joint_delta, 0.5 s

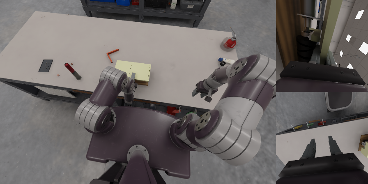R joints 27 -8 73 84 0 31 -27, 333 -328 252, -2 0 -100, 0 100 0, 44. L joints -15 85 60 41 16 -97 -89, 509 129 93, 100 1 1, -1 -1 100, 18. Torso joints 834. Base. Camera 2 9 926, 39 6 -92, 16 -99 0

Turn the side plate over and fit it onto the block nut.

R501500500501501499498500 L502517492487498492497482 B500500500
